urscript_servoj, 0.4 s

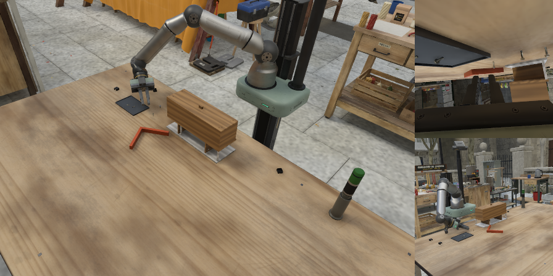R joints 51 63 8 75 53 77 46, 568 -276 806, 42 78 -47, -87 49 4, 16. Torso joints 457. Base. Camera 1252 747 1620, -57 -51 -65, -70 71 6
servoj([0.8869, 1.0913, 0.1400, 1.3143, 0.9187, 1.3399, 0.8009])
rq_move(218)
set_torso([0.457])
set_base([0.000, 0.000, 0.0000])

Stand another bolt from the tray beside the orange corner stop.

servoj([0.8879, 1.0918, 0.1410, 1.3149, 0.9191, 1.3411, 0.7993])
set_base([0.000, -0.089, -0.0001])
